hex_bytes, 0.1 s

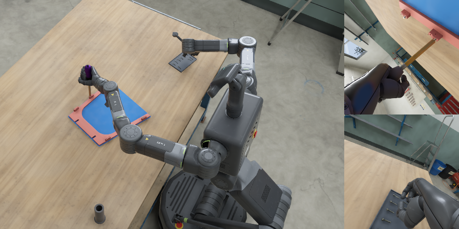R 278 1600 1608, -16 97 17, 63 -3 77, 0, tips 17 36 106, 19 58 108, 6 43 74, -10 40 66, -21 39 60. L -293 1468 1260, -99 10 8, -10 -19 -98, 0, tips 35 -62 103, 20 -35 71, 5 -34 71, -9 -30 68, -21 -28 66. Base. Camera 1631, 10 80 59, 99 -12 0

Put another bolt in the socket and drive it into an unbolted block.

800800800800800800FFF8008008008008008008008008008008008008008008007F38067FE800800800FFF800800800800800800800800800800800800800800800800800800
